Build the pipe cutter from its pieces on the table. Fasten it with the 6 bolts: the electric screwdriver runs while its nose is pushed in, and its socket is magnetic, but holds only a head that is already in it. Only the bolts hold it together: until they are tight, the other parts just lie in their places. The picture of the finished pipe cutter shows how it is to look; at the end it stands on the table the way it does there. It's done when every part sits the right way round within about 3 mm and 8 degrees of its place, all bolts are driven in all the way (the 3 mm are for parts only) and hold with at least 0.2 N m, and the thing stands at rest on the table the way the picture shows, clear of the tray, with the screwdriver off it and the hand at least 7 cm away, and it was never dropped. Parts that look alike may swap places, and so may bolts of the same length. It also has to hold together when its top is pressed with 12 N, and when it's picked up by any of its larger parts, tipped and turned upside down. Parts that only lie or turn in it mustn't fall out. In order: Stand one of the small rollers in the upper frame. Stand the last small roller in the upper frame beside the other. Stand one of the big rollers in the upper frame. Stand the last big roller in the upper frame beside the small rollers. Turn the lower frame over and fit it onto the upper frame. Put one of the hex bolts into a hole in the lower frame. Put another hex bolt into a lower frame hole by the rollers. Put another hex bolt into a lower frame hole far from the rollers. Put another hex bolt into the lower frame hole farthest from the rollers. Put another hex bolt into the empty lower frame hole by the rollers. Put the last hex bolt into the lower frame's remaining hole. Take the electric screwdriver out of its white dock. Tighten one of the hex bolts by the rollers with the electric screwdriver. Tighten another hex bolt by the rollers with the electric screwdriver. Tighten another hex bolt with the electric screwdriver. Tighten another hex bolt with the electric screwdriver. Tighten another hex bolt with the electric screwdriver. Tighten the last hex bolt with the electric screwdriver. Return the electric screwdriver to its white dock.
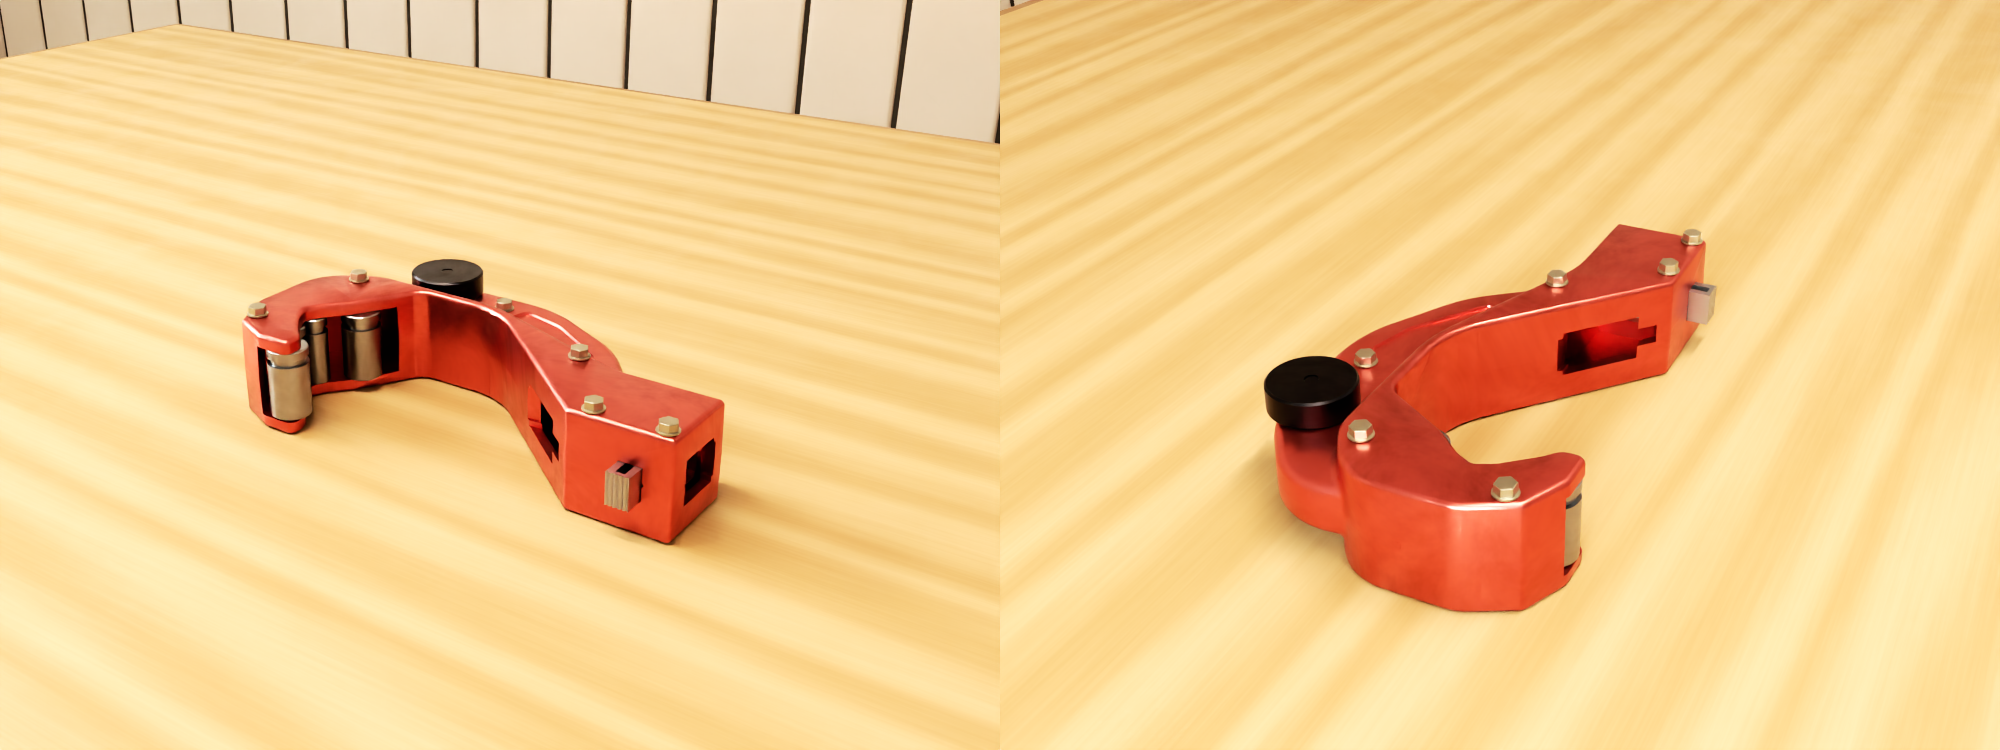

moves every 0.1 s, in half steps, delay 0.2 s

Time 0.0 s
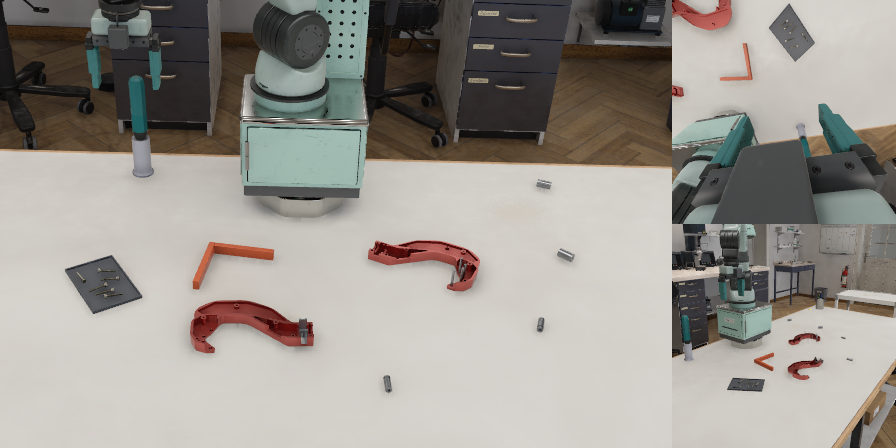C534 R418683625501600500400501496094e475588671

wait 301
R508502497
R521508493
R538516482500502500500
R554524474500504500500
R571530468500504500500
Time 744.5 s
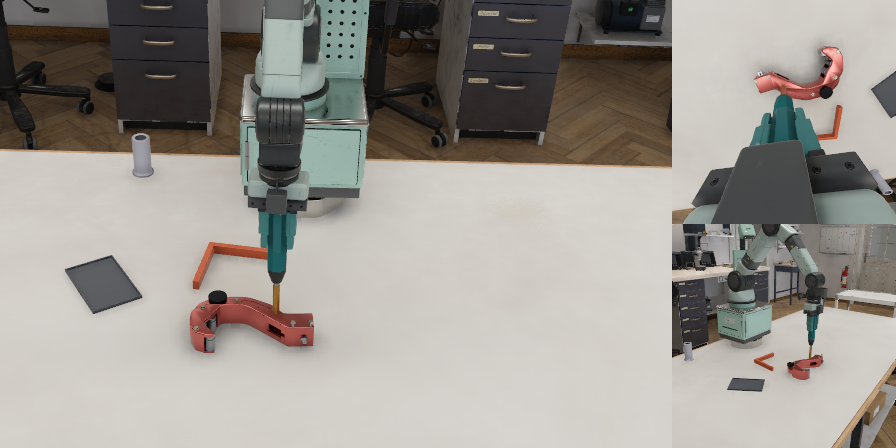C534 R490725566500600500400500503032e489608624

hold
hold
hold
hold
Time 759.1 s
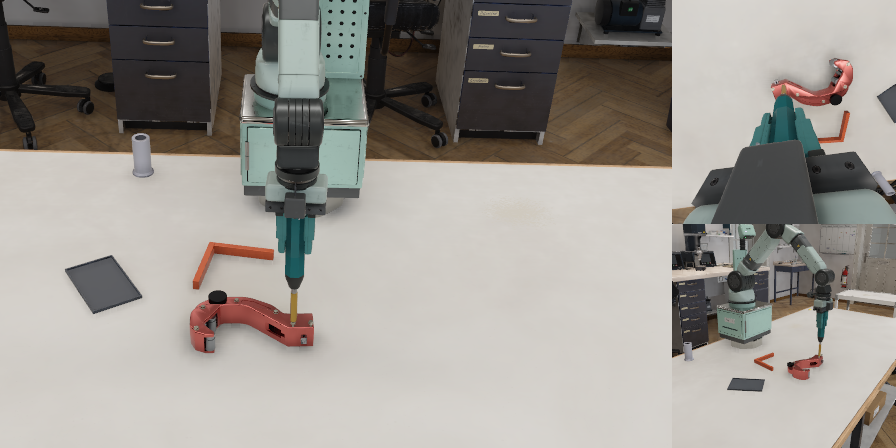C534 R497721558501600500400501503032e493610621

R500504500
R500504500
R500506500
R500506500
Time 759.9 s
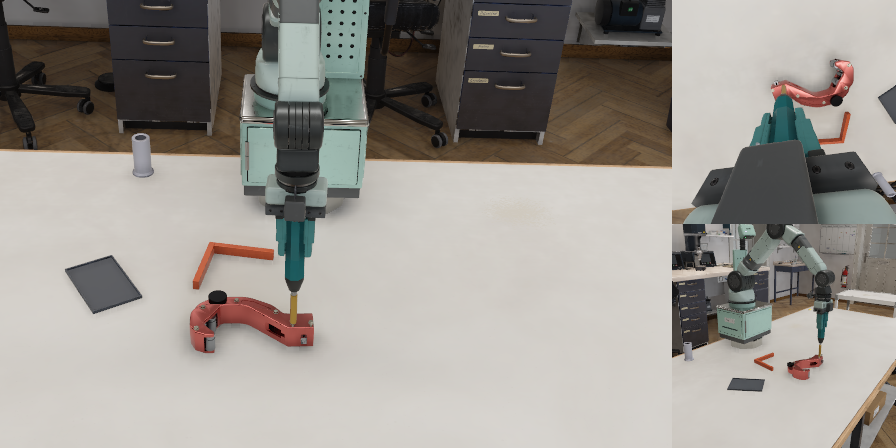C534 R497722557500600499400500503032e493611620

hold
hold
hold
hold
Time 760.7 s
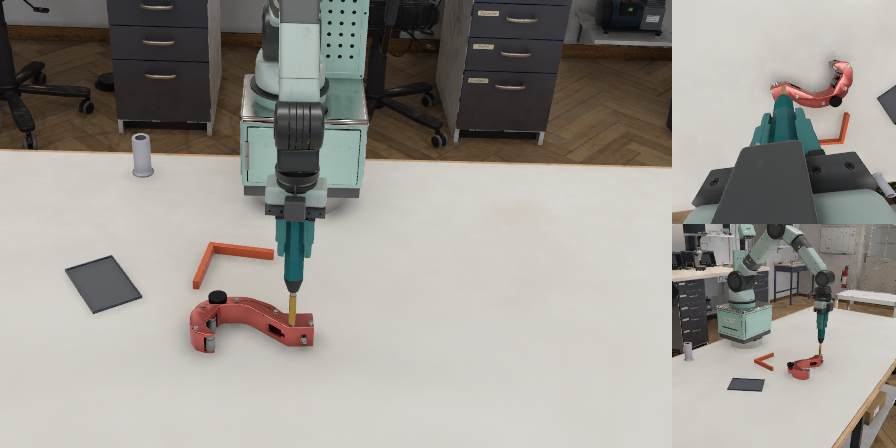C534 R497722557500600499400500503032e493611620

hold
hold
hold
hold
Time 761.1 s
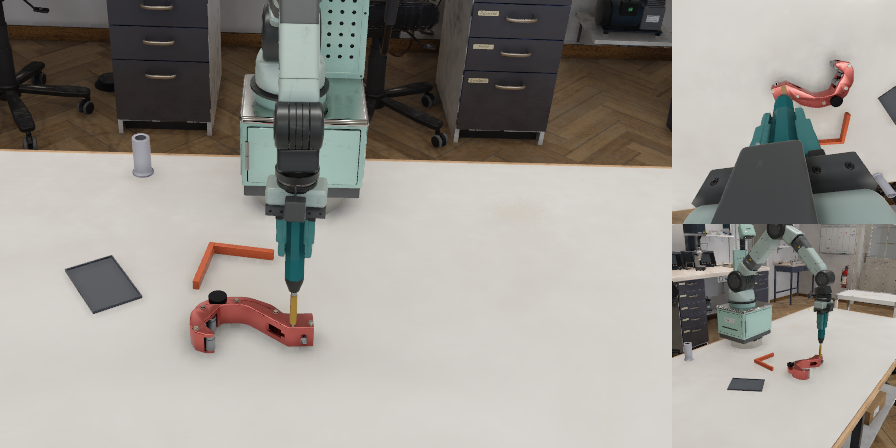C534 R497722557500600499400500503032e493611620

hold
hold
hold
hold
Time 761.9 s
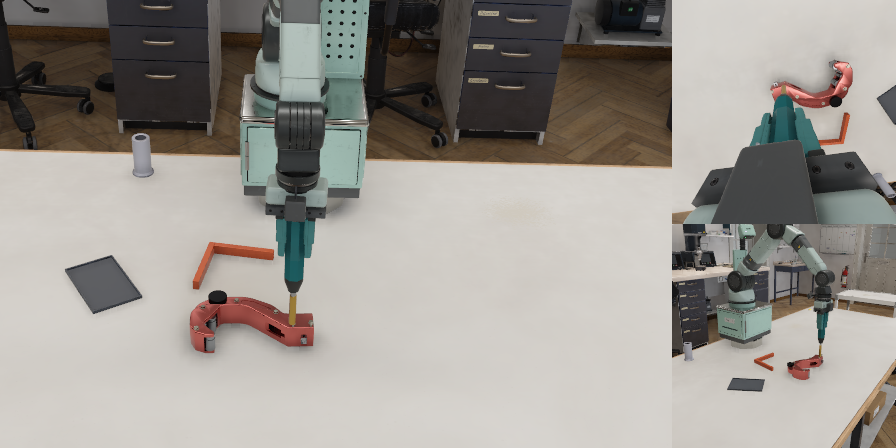C534 R497722557499600499400499503032e494611620

R501508504
hold
hold
hold
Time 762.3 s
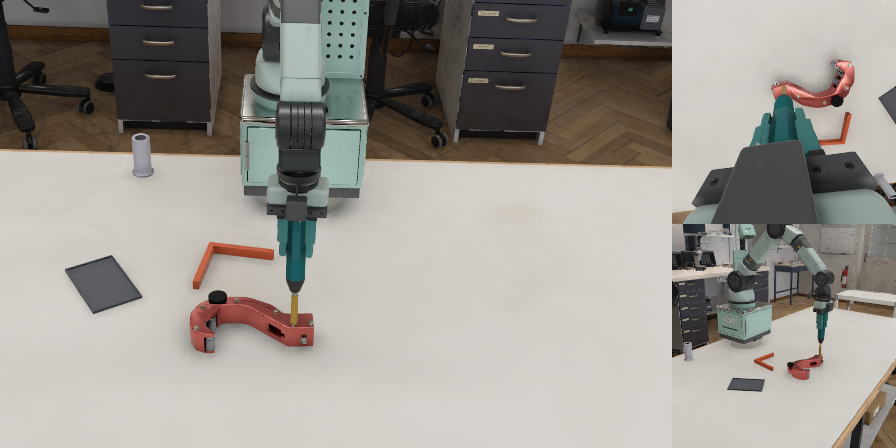C534 R498723558500600498400500503032e494611621

hold
hold
hold
hold
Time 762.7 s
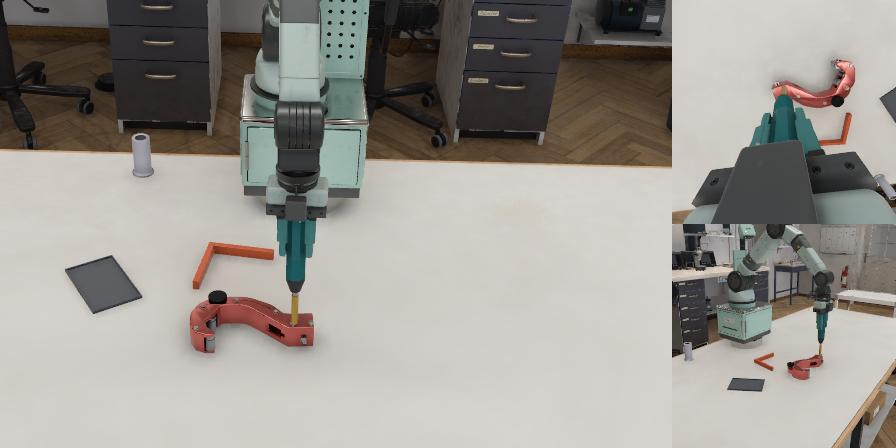C534 R498723558501600498400501503032e493611621

hold
hold
hold
hold
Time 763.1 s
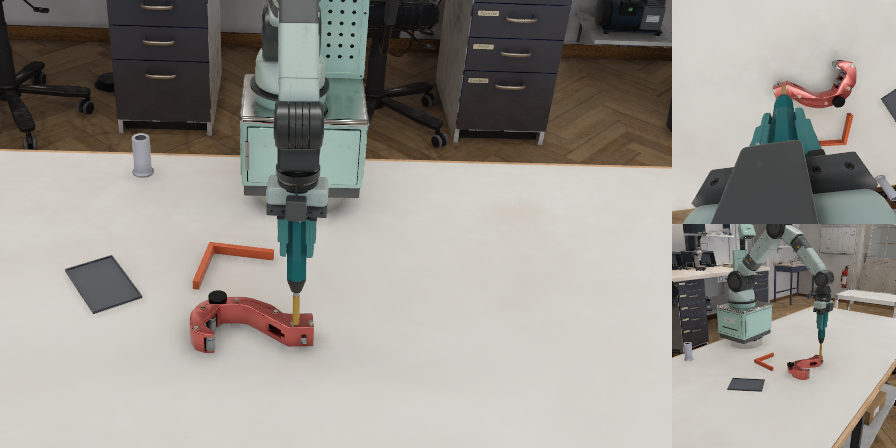C534 R498723558502600498400502503032e493611621

hold
hold
hold
hold
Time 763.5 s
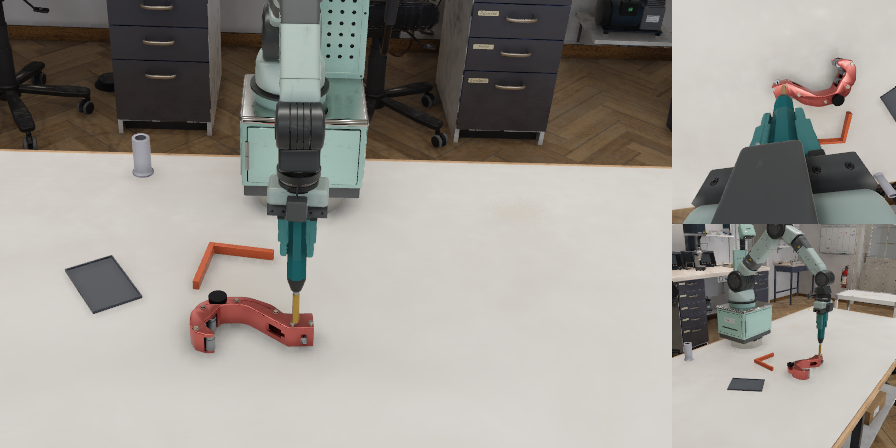C534 R498723558502600499400502502032e493611620

hold
hold
hold
hold
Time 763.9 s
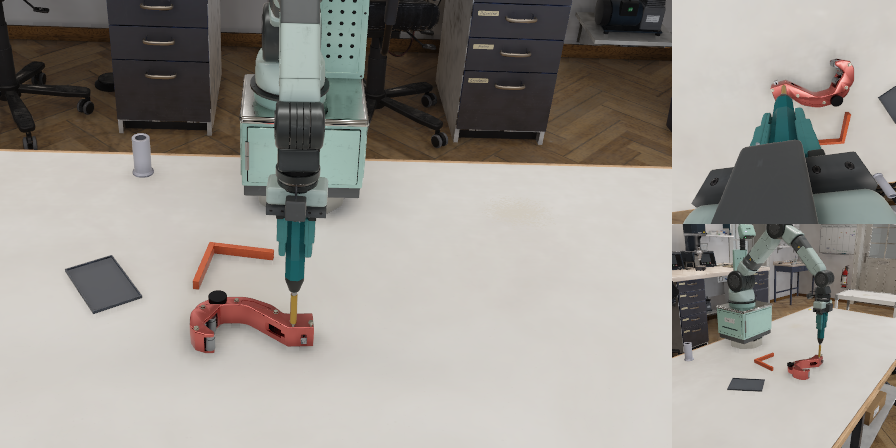C534 R497723558500600499400500503032e493611621

R501506502
hold
hold
R501500502
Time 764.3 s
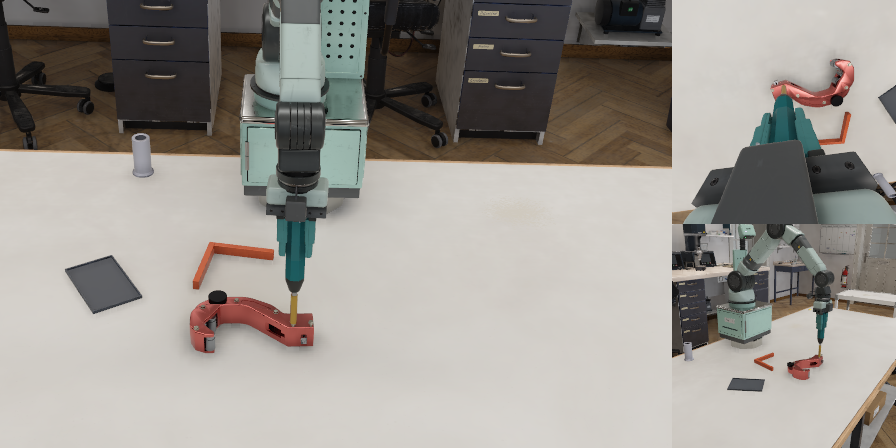C534 R498723558500600499400500503032e494611620

R501490502
R501484502
R501480502
R500484500
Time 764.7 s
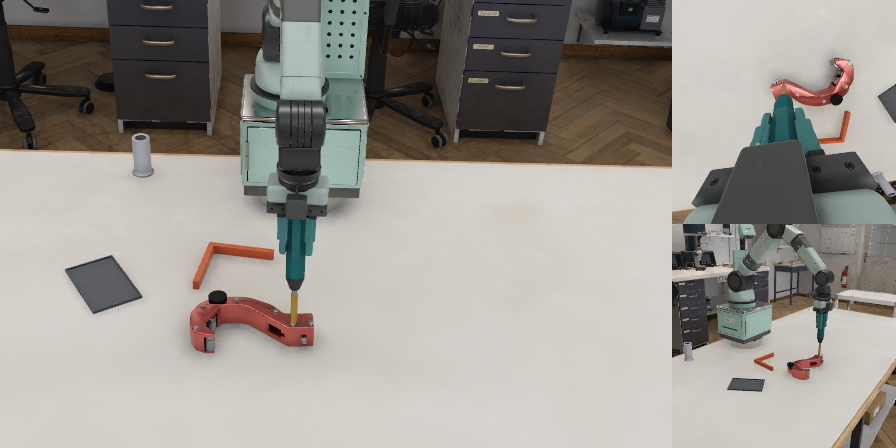C534 R498722558500600500400500503032e494610621

R500490500
hold
hold
hold
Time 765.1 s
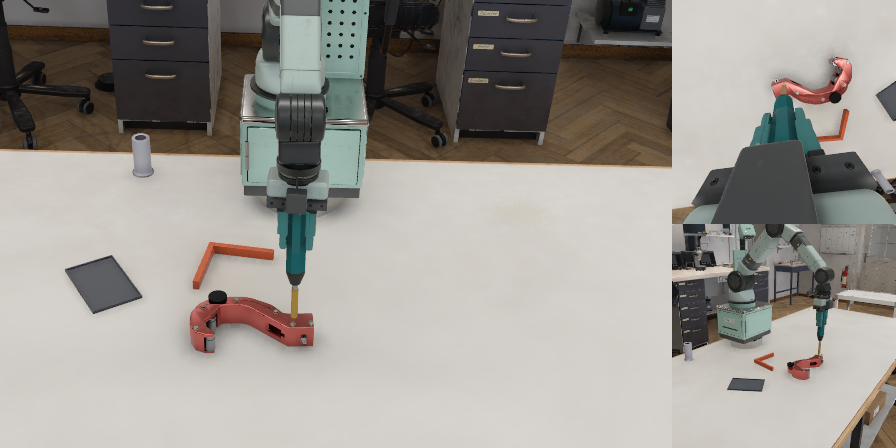C534 R498719559500600500400500503032e493609622

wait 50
R499496498
R499496496
R499496496
hold
hold
hold
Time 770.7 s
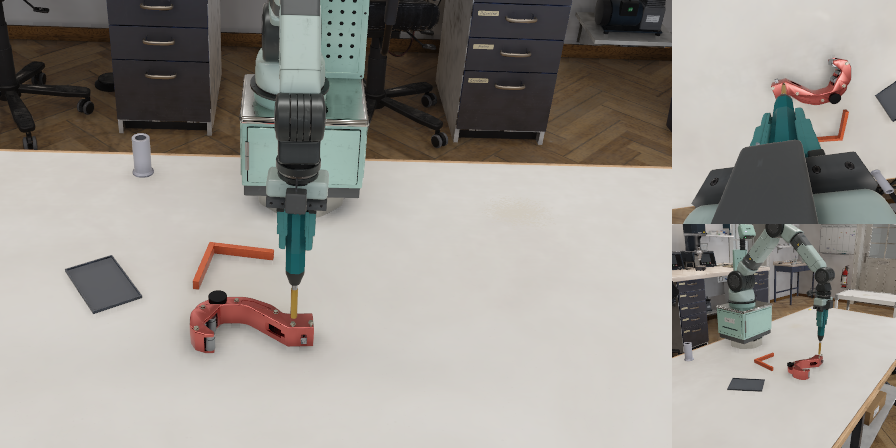C534 R498719558500600499400500503032e493609622

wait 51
R499500498
R499504498
R500506500
R500508500
R501508497
R501506497
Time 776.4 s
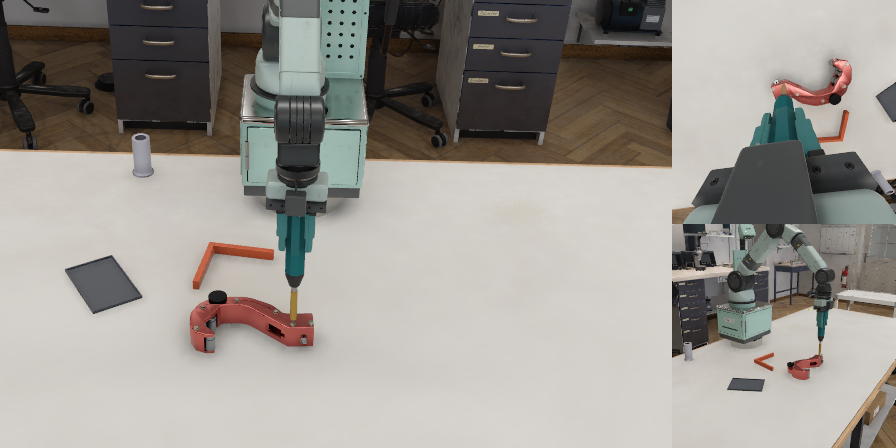C534 R497720558500600500400500503032e493610621

R499506498
R498506501
R498504501
R498506501
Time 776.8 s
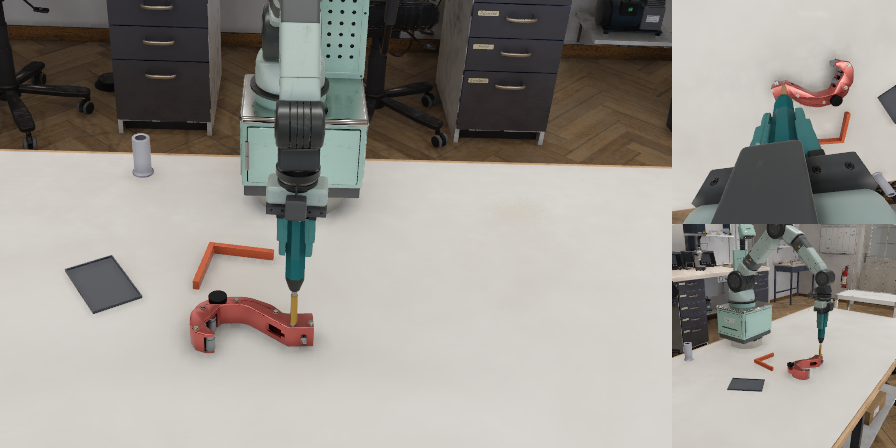C534 R498722557500600499400500503032e493611620

hold
R498506501
hold
hold
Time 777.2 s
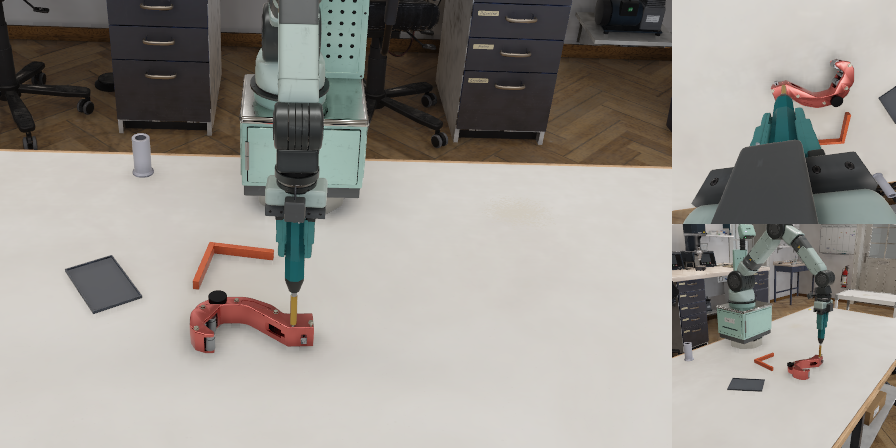C534 R497722557501600500400501503032e493611620

R500506500
hold
hold
R502504499
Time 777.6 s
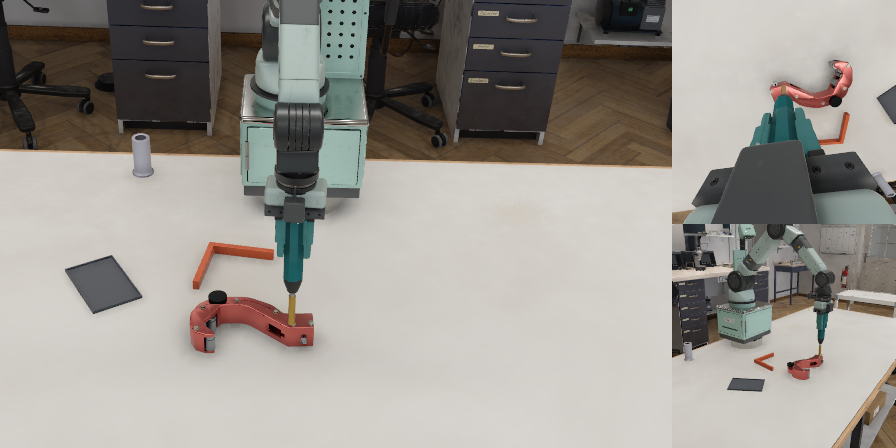C534 R497723557499600499400499503032e493611620

R500504500498500501500
hold
hold
hold
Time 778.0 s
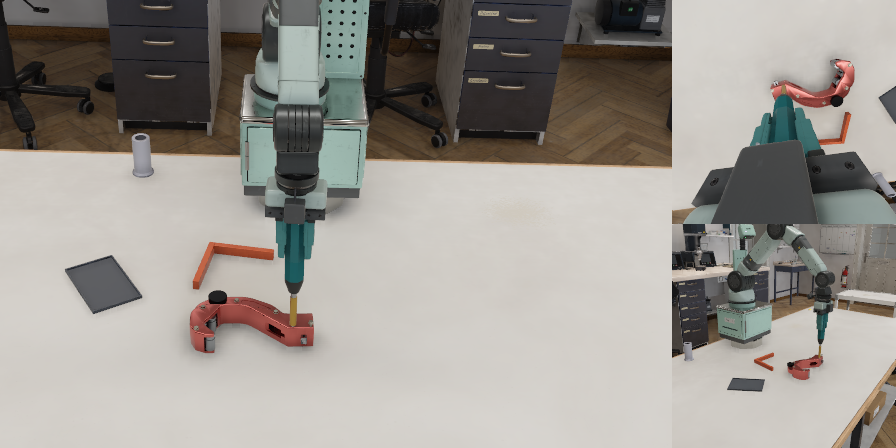C534 R497723557500600500400500503032e493612620

hold
hold
hold
hold
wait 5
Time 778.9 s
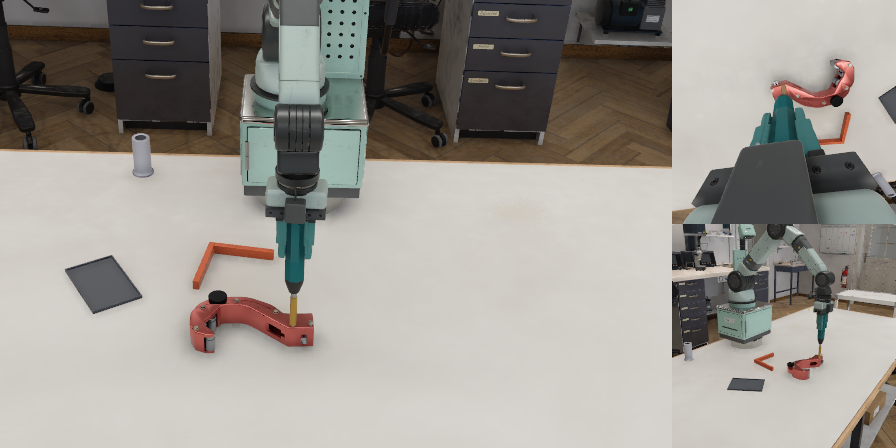C534 R497723557500600500400500503032e493612620

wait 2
R502508499
R504514499
R502514499
R502512499
R500516500
hold
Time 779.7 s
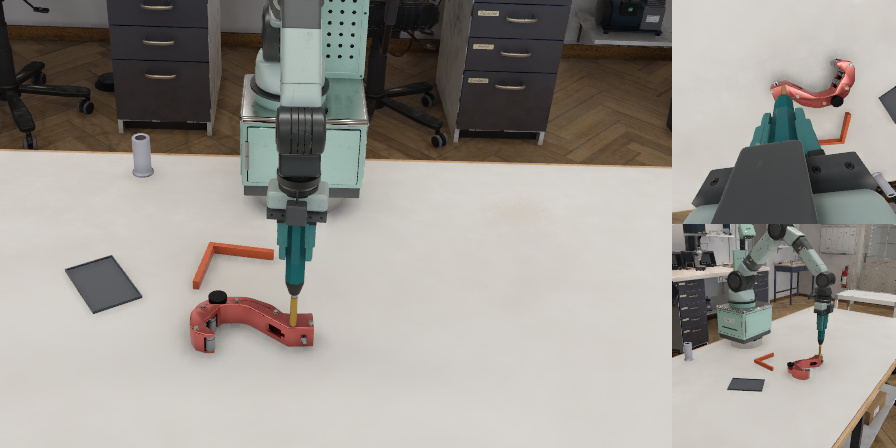C534 R498724557500600500400500503032e494612619

R501518502
hold
R502518499
R502520499
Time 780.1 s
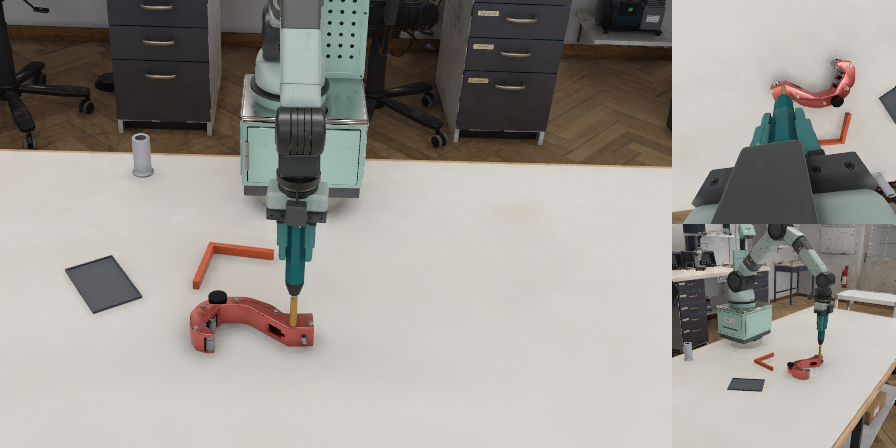C534 R498724557500600500400500503032e494612619

hold
hold
hold
hold
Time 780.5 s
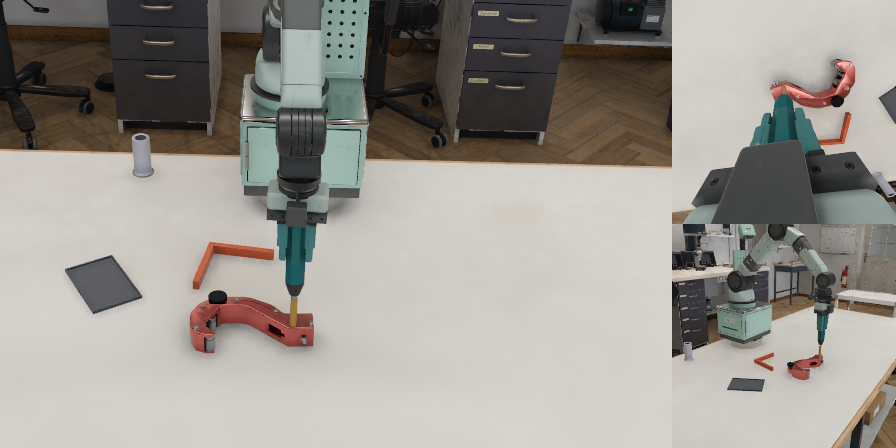C534 R498724557499600501400499503032e494613619

hold
hold
R501518502
R501520502
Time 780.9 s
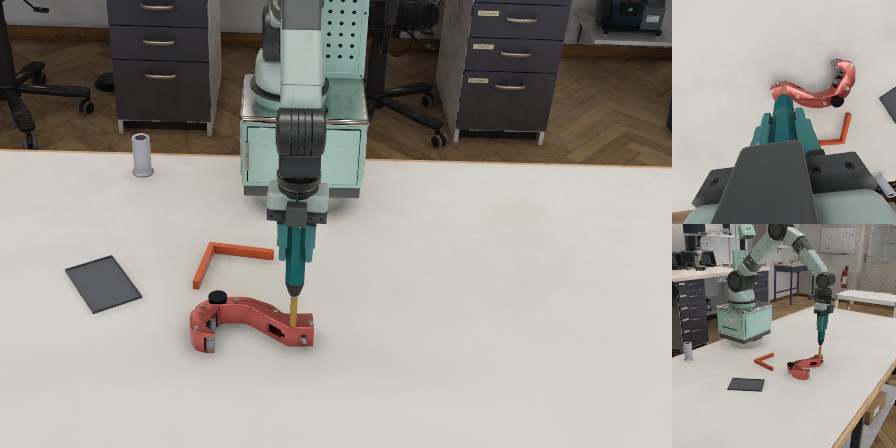C534 R498725557499600501400499503032e494613619

hold
hold
hold
hold
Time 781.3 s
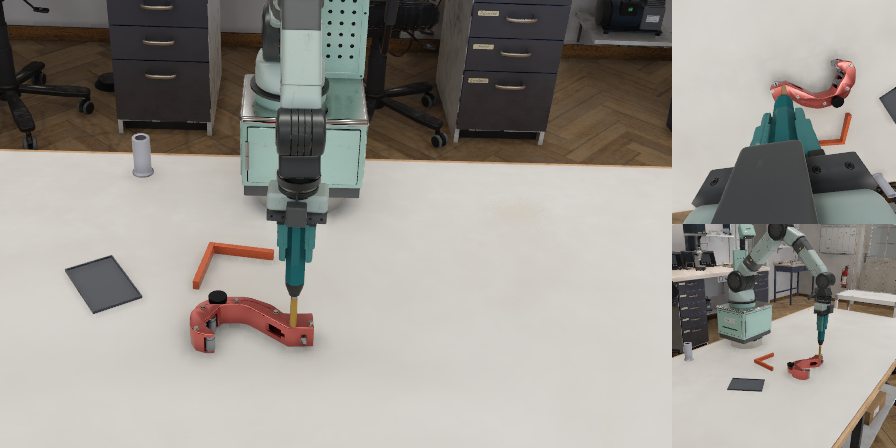C534 R498725557499600500400499503032e494613619

hold
R500520500
hold
hold
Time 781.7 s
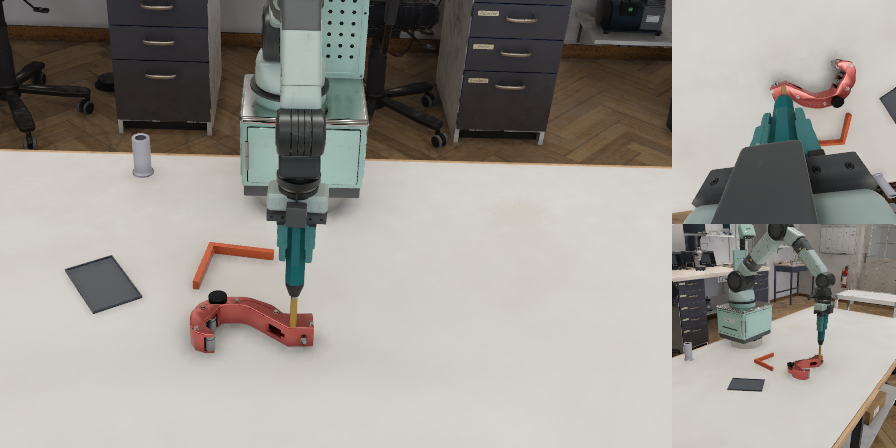C534 R498725557500600500400500503032e494613619

hold
hold
hold
hold
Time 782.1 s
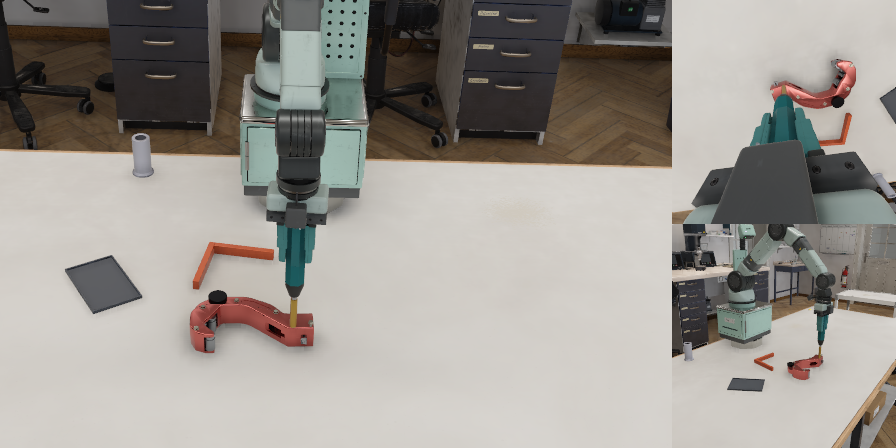C534 R498725557500600500400500502032e494613619

hold
hold
hold
hold
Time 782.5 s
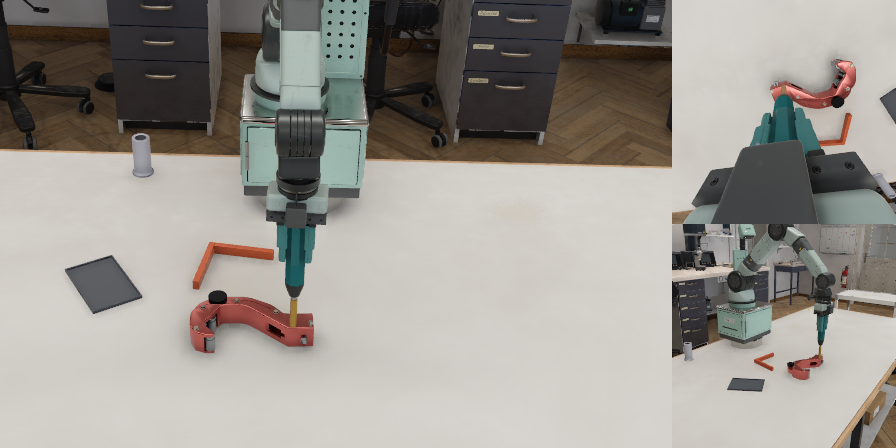C534 R498725557500600500400500503032e494613619

hold
hold
hold
hold
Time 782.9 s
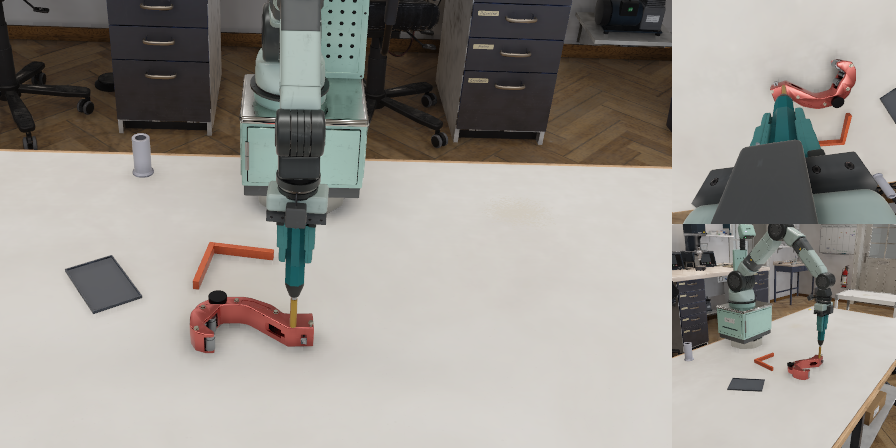C534 R498725557500600500400500503032e494613619

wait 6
R503516501
R506510498
R506504498
R505500496
R505498496
R507498495
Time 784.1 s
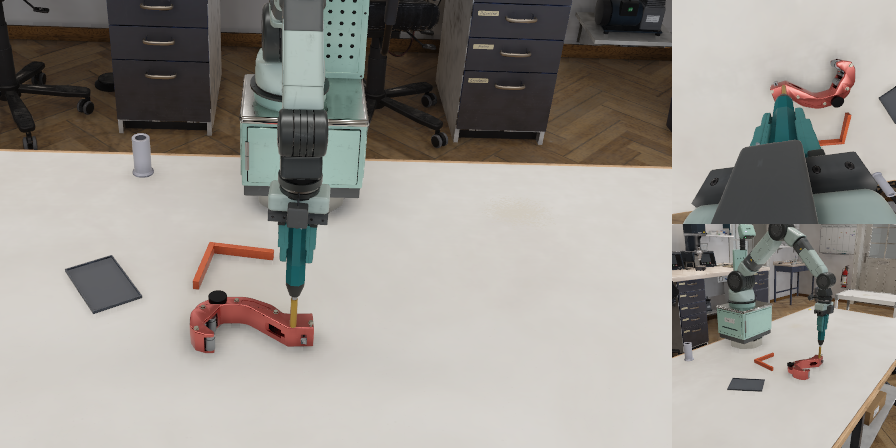C534 R498725557499600501400499503032e494613619

R508498497
hold
hold
hold
